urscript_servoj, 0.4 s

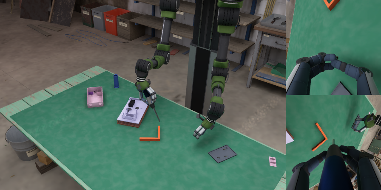R joints -19 15 96 -5 -100 -83, 553 14 234, 5 62 -79, -28 76 58, 26, tips 0 -21 144, 12 23 146, -12 21 146. L joints 28 -1 88 12 -98 -32, 484 330 73, 58 -26 -77, -81 -10 -57, 0, tips 0 3 128, 12 -3 130, -12 -3 130. Torso joints 735. Base. Camera 1633 964 1231, -61 -57 -55, -68 73 -1
servoj([-0.3296, 0.2578, 1.6799, -0.0894, -1.7369, -1.4524]) # right
rq_move(203) # right
set_thumb([0.000, -0.021, 0.144]) # right
set_index([0.012, 0.023, 0.146]) # right
set_middle([-0.012, 0.021, 0.146]) # right
servoj([0.4863, -0.0123, 1.5363, 0.2010, -1.7185, -0.5592]) # left
rq_move(255) # left
set_thumb([0.000, 0.003, 0.128]) # left
set_index([0.012, -0.003, 0.130]) # left
set_middle([-0.012, -0.003, 0.130]) # left
set_torso([0.735])
set_base([0.000, 0.000, 0.0000])

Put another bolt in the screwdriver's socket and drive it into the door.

servoj([-0.3294, 0.2580, 1.6824, -0.0900, -1.7396, -1.4531]) # right
rq_move(233) # right
set_thumb([0.000, -0.003, 0.137]) # right
set_index([0.012, 0.005, 0.140]) # right
set_middle([-0.012, 0.007, 0.142]) # right
servoj([0.4550, -0.0128, 1.5374, 0.3589, -1.7741, -0.3301]) # left
set_thumb([0.000, 0.000, 0.126]) # left
set_index([0.012, 0.001, 0.128]) # left
set_middle([-0.012, 0.000, 0.128]) # left
set_base([0.000, 0.000, -0.0001])
